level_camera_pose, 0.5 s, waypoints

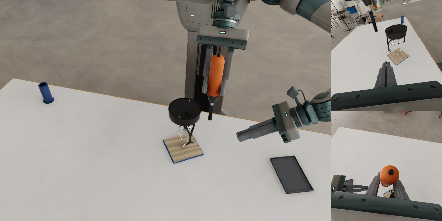R 127 496 611, -15 82 -56, -97 0 26, 36. L 241 698 624, -83 56 7, 13 6 99, 2. Base. Camera 1626, 0 68 73, 100 1 0
R532624403485582444403500526036 L560675406417556507513506599002 B500500500

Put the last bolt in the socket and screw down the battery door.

R532624403485582444403500526026 L537663405404528507508500600000 B499500500
